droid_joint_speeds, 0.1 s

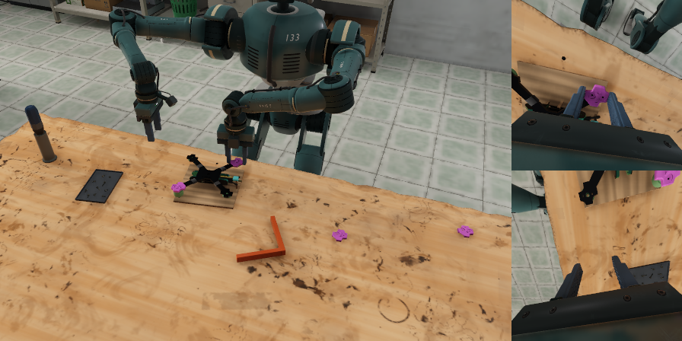R joints 109 68 -113 116 -86 82 -54, 397 -307 129, 0 0 -100, 98 18 0, 55. L joints 93 7 -107 102 90 -73 105, 356 -40 57, -1 -1 -100, -18 98 0, 41. Torso joints 325. Base. Camera 1360 383 905, -73 -26 -63, -34 94 0

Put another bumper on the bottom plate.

[0.00, 0.01, 0.00, 0.01, 0.00, 0.00, 0.00, 0.50, 0.00, 0.00, 0.00, 0.01, 0.00, 0.00, 0.01, 0.52, 0.000, 0.000, 0.000, 0.00]
